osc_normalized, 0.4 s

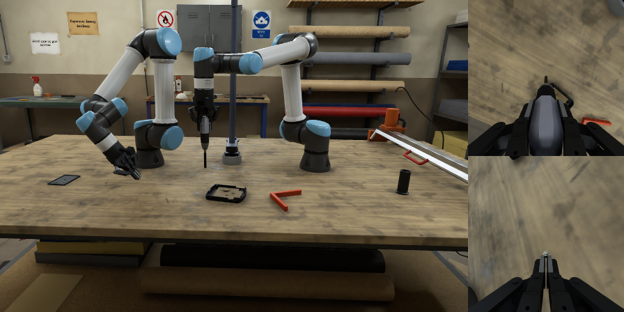R 386 -377 825, -18 55 -82, 85 -33 -41, 2. L 338 -97 1018, -1 0 -100, -50 87 0, 32. Camera 1589 66 1260, -96 -3 -28, -4 100 1

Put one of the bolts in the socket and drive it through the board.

[-0.141, 0.534, 0.002, 0.284, -0.179, 0.399, 1.00, 0.000, 0.000, 0.000, 0.000, 0.000, 0.000, 0.49]
